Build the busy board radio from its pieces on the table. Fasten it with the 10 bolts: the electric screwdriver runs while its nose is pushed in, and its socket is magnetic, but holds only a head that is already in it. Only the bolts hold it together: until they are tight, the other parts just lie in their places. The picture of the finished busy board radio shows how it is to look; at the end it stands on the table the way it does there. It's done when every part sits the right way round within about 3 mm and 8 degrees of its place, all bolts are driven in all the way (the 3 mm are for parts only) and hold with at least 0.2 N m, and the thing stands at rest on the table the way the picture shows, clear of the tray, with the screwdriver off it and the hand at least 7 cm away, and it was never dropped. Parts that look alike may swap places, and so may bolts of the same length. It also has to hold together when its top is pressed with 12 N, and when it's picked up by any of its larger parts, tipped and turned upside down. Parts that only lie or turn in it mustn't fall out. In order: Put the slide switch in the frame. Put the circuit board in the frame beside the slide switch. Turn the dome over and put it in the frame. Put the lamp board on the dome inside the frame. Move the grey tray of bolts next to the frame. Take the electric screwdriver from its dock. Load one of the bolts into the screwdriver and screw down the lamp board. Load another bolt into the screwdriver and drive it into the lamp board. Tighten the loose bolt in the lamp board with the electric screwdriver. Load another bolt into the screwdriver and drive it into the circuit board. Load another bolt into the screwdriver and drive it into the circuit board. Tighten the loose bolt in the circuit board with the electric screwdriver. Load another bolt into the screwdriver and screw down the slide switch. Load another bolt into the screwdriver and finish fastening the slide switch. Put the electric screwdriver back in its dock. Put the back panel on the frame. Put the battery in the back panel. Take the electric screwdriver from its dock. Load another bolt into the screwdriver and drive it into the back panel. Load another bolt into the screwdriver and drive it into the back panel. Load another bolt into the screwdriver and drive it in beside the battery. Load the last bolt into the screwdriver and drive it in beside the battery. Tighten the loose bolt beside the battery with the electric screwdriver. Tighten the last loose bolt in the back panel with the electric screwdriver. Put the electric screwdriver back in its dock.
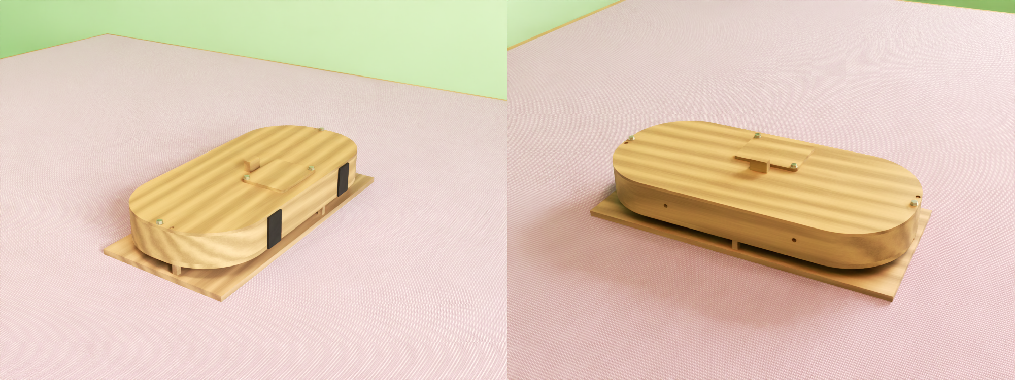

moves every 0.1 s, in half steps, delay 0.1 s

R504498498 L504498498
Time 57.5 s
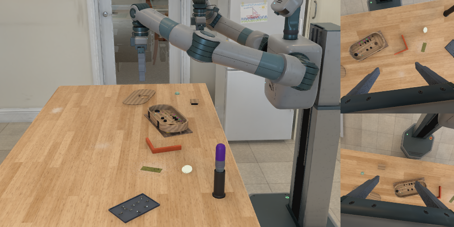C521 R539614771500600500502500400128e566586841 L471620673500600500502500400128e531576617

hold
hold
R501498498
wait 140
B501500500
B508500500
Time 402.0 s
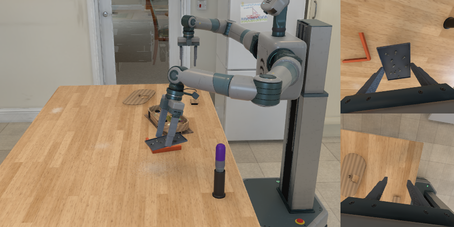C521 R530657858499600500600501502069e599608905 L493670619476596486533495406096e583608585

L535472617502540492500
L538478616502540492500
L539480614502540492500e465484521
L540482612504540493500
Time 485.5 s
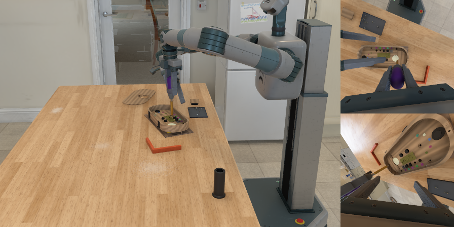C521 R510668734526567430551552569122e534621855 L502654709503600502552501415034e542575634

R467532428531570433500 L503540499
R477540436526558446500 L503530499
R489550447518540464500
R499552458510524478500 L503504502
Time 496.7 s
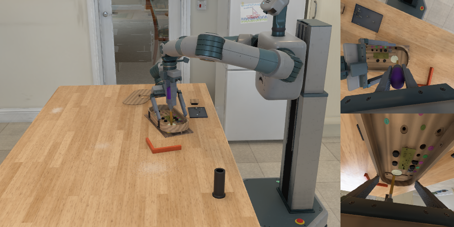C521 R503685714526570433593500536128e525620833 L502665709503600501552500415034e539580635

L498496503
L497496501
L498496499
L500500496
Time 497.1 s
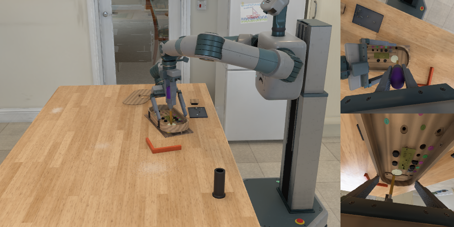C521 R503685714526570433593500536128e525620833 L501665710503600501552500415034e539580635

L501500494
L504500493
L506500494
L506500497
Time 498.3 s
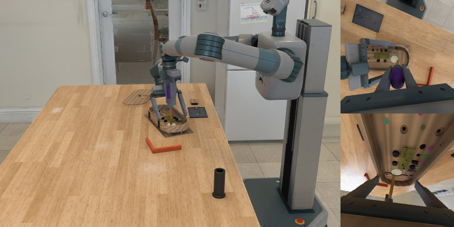C521 R503685714526570433593500536128e525620833 L501665710503600501552499415034e539580635

L502498497
hold
hold
hold
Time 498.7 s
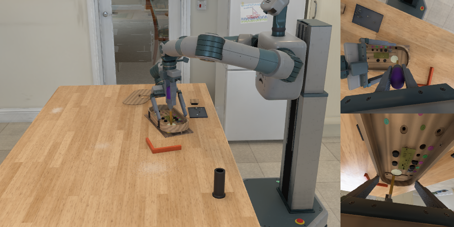C521 R503685714526570433593500536128e525620834 L501665709503600502552500415034e539581635

hold
hold
L503496499
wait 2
L502498501
L502500501
L502502501
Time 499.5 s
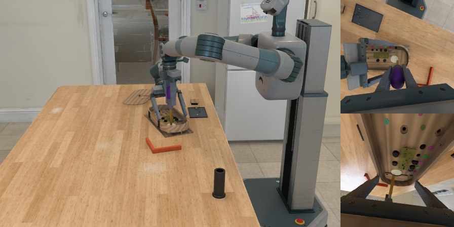C521 R503685714526570433593500536128e525620834 L501665709503600502552500415034e539581635

L503502502
L503502502
L503504502
L502496501
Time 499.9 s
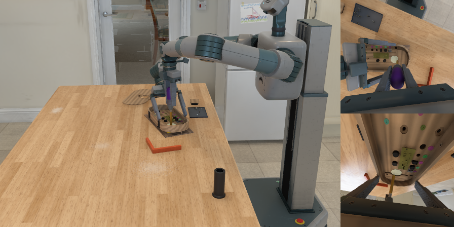C521 R503685714526570433593500536128e525620834 L501666709503600501552500415034e539581635

hold
hold
hold
L503496499
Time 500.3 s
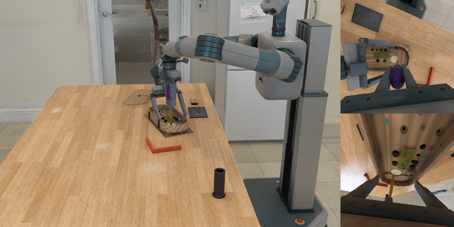C521 R503685714526570433593500536128e525620833 L501666709503600501552500415034e539581635

hold
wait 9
L498498499
hold
L502498497
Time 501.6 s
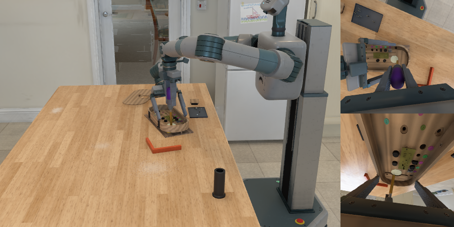C521 R503685714526570433593500536128e525620833 L501666709503600502552500415034e539581635

hold
L508498498
L509498500
L510498503
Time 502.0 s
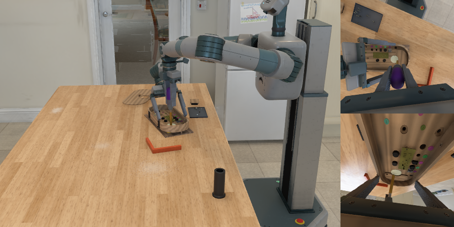C521 R503685714526570433593500536128e525620833 L501666709503600502552500415034e539581634

L507498504
L503498506
L501498505
L499498506
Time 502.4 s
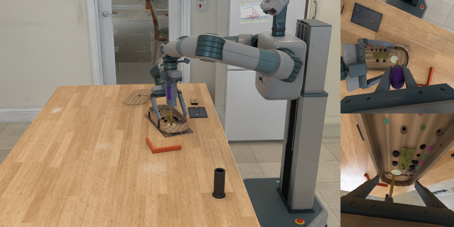C521 R503685714526570433593500536128e525620833 L502666709502600501552500415034e539581634

L498498503
L498498499
L499498497
L502498497
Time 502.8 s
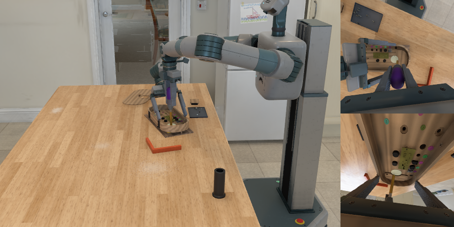C521 R503685714526570433593500536128e525620833 L501666709503600501552499415034e539581635

L504498498
L505496499
L506496501
L508496502
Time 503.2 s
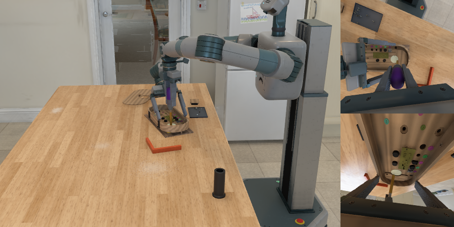C521 R503685714526570433593500536128e525620833 L501666709502600502552500415034e539581634

L505496503
L504496505
L501498505
L500498504
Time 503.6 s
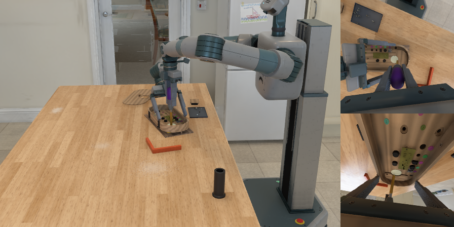C521 R503685714526570433593500536128e525620834 L502666709502600501552500415034e539581634

L499498502
hold
L501498498
hold
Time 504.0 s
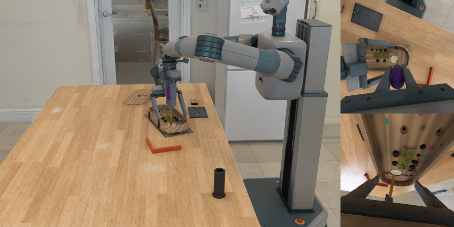C521 R503685714526570433593500536128e525620833 L501666709503600501552499415034e539581635

hold
L504496500
L504498500
L504500500
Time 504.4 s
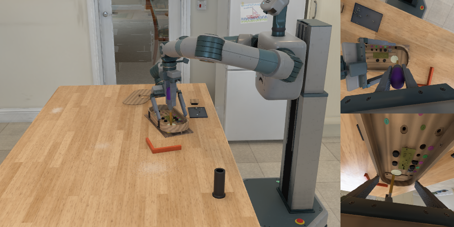C521 R503685714526570433593500536128e525620833 L501666709503600501552500415034e539581635

L502504501
L502506501
L503508502
hold
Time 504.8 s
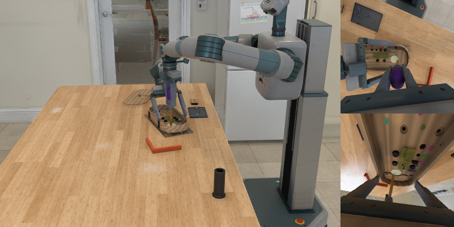C521 R503685714526570433593500536128e525620833 L501666709502600501552500415034e539582634

hold
hold
hold
hold
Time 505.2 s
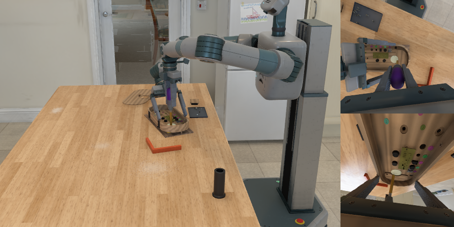C521 R503685714526570433593500536128e525620833 L501666709502600501552500415034e539582635

hold
hold
hold
hold
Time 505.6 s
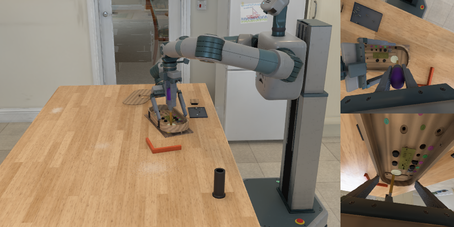C521 R503685714526570433593500536128e525620833 L501667709502600501552500415034e539582635

hold
hold
hold
hold
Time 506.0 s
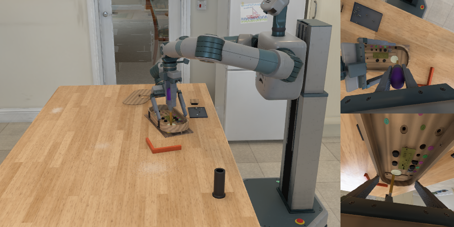C521 R503685714526570433593500536128e525620833 L501667709502600501552500415034e539582635

L502500501
L502496501
hold
L503496502
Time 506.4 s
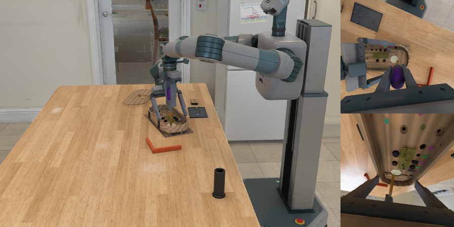C521 R503685714526570433593500536128e525620833 L501666709502600501552500415034e539582635

hold
hold
hold
hold
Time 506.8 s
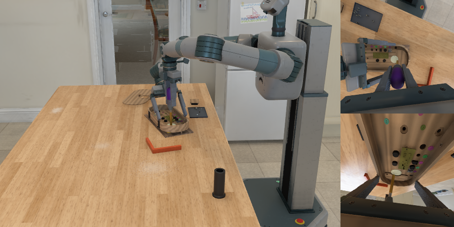C521 R503685714526570433593500536128e525620833 L501666709502600501552500415034e539582635

hold
hold
hold
hold
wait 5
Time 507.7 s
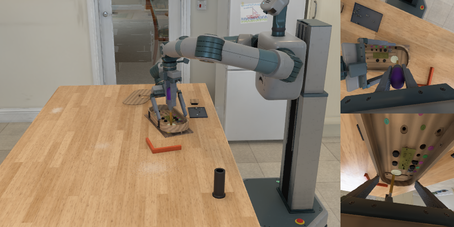C521 R503685714526570433593500536128e525620833 L501666709502600501552500415034e539582634

hold
hold
hold
hold
hold
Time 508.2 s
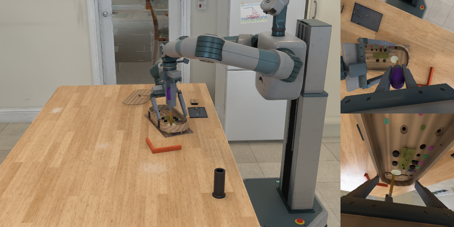C521 R503685714526570433593500536128e525620833 L501666709502600501552500415034e539582634

hold
hold
hold
hold
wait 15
